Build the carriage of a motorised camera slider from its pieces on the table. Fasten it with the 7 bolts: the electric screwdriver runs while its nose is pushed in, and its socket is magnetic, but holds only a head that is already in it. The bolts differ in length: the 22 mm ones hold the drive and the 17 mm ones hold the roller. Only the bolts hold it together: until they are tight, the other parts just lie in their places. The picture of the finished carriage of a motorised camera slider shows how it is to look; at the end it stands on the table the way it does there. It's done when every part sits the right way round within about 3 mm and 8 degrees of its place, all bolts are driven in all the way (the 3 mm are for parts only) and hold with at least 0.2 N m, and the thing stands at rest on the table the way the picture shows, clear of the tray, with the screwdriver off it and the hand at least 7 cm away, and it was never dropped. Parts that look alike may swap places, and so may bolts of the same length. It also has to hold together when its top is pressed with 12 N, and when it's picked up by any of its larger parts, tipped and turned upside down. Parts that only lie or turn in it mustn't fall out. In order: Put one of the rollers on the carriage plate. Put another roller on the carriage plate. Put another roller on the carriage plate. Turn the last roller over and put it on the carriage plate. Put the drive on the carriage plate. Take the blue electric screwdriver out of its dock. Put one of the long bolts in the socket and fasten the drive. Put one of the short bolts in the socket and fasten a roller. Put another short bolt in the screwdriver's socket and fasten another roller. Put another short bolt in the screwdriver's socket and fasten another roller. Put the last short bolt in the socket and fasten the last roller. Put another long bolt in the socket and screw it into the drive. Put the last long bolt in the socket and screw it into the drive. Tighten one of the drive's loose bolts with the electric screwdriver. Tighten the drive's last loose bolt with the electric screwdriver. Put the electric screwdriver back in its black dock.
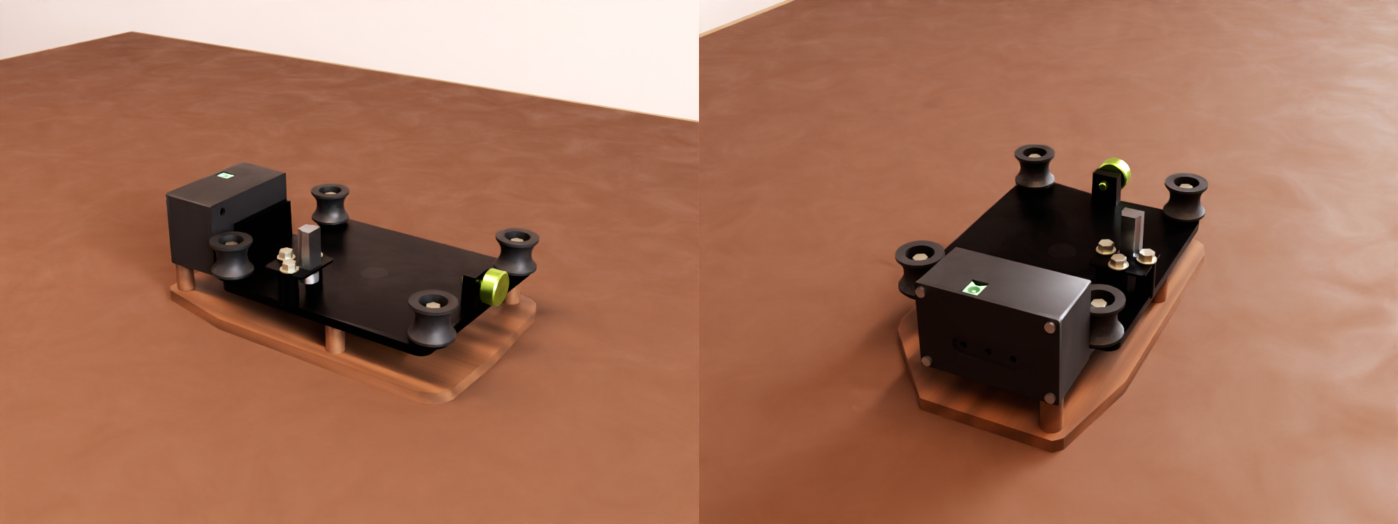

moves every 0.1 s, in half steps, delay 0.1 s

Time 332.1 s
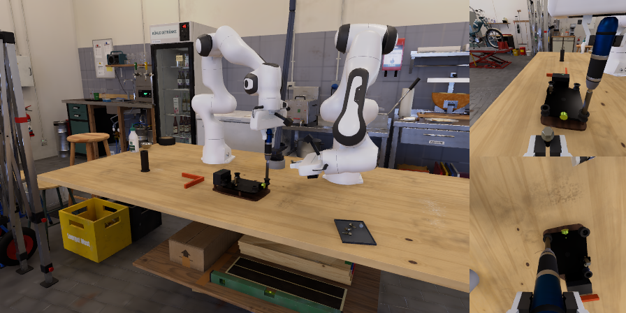C514 R537555555500600500432500427030e480454647 L555573520409520538538500592004e626458554

R499508503
hold
hold
R500508500
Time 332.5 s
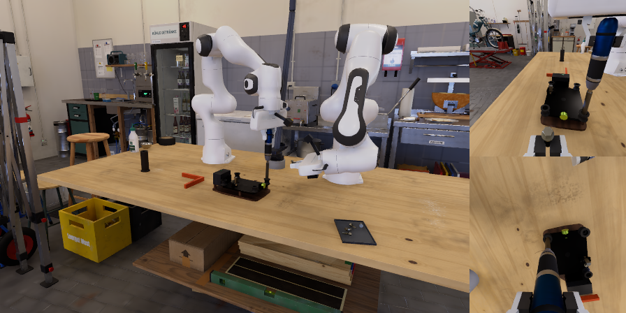C514 R537555555500600500432500427030e480454647 L555573520409520538538500592004e626458554

hold
hold
hold
hold
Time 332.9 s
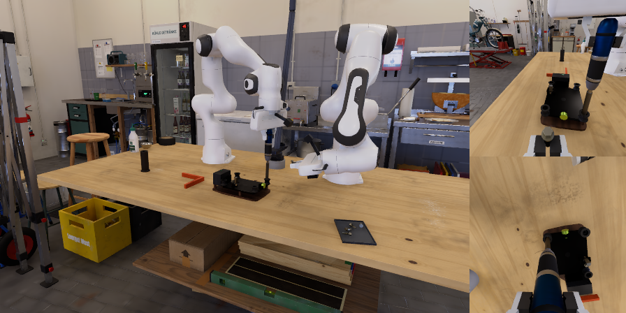C514 R537555555500600500432500427030e480454647 L555573520409520538538500592004e626458554

hold
R501508502
hold
hold
